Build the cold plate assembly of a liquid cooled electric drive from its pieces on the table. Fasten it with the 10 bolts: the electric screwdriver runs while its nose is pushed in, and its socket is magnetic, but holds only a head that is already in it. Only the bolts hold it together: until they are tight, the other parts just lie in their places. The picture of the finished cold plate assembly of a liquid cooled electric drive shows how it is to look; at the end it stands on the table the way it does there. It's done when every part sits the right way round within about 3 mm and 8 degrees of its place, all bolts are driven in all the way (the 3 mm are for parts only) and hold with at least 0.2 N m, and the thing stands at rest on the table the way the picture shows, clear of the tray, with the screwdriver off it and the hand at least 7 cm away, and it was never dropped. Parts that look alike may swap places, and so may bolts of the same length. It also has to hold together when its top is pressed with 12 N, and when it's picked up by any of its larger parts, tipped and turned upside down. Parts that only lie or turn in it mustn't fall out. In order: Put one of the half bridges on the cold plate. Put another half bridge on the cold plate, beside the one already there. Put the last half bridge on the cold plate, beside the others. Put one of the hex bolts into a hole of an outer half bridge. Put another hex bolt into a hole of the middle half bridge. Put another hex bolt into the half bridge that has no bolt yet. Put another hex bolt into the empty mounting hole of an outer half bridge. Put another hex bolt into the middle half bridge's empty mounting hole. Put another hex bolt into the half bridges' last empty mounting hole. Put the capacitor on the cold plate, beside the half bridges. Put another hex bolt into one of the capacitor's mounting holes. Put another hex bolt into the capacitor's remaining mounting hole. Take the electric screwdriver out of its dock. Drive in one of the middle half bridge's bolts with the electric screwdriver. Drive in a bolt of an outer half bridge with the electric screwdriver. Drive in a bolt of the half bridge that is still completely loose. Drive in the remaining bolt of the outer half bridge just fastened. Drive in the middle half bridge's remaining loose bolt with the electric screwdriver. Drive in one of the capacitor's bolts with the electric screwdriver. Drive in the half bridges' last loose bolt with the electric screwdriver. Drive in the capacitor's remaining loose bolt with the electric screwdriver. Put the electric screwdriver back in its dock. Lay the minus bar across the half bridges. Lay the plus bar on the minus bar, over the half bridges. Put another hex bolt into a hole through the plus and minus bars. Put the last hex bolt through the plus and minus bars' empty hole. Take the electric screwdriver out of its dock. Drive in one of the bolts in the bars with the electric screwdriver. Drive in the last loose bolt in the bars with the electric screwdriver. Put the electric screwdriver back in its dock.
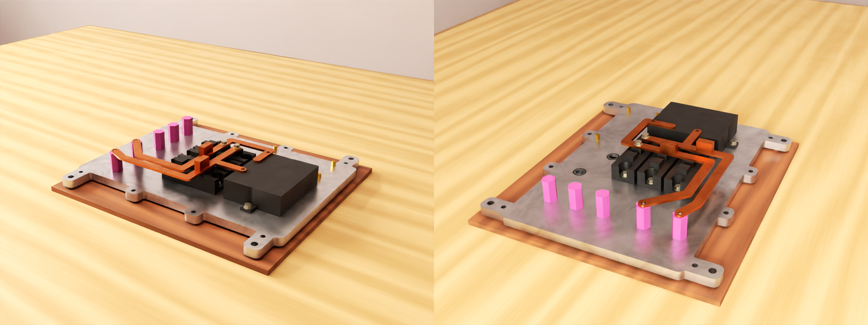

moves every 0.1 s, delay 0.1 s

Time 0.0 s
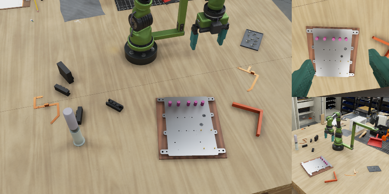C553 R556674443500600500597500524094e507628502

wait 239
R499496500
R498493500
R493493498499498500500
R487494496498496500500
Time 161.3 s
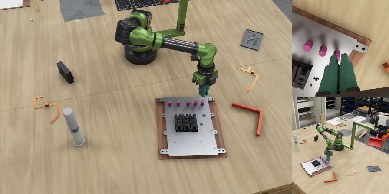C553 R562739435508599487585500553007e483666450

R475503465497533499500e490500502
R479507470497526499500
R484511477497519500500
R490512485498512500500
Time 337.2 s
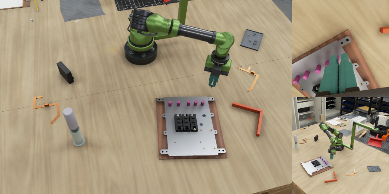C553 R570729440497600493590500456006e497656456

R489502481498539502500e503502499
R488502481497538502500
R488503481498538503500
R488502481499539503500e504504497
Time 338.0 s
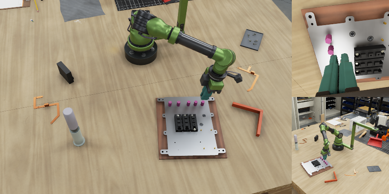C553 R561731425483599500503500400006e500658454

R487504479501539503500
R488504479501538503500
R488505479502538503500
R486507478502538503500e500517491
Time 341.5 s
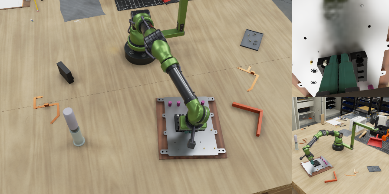C553 R544747396499596529400500497006e510674447

R499503500
R499503500
hold
R500501500
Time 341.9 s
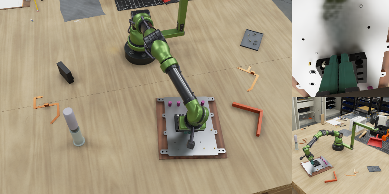C553 R544748396499596529400500497006e509674447

R500501500
hold
hold
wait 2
R500500500500500500514
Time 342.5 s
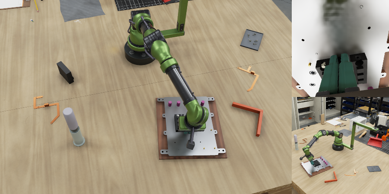C553 R544748396499596529400500497006e509675447

R500500500500500500506
hold
hold
hold
hold
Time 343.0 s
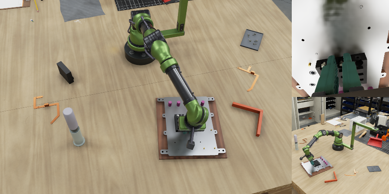C553 R544748396499596529400500497012e509675447

hold
hold
hold
hold
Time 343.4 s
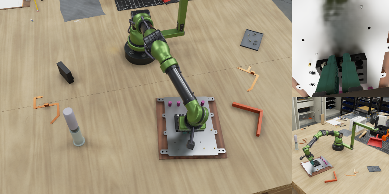C553 R544748396499596529400500497012e509675447

hold
hold
hold
hold
hold
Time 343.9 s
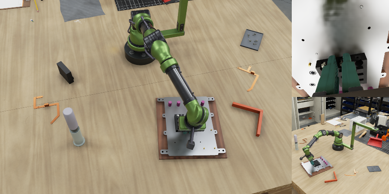C553 R544748396499596529400500497012e509675447

hold
hold
hold
hold
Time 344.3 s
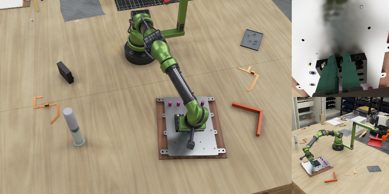C553 R544748396499596529400500497012e509675447

hold
hold
hold
hold
hold
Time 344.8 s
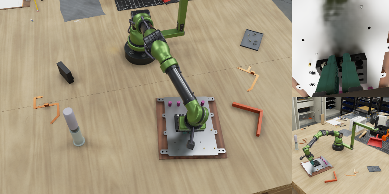C553 R544748396499596529400500497012e509675447

hold
hold
hold
hold
hold
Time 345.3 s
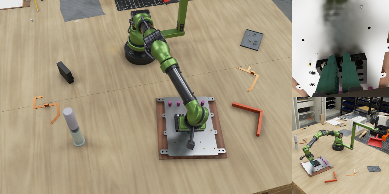C553 R544748396499596529400500497012e509675447

hold
hold
hold
hold
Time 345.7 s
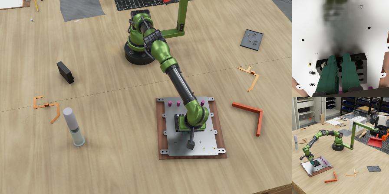C553 R544748396499596529400500497012e509675447

hold
hold
hold
hold
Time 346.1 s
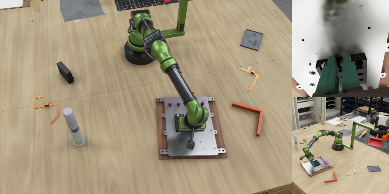C553 R544748396499596529400500497012e509675447

hold
hold
hold
hold
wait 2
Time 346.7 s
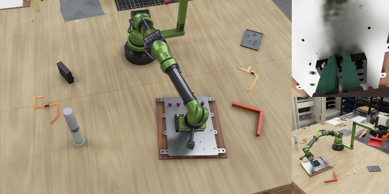C553 R544748396499596529400500497012e509675447

hold
hold
hold
hold
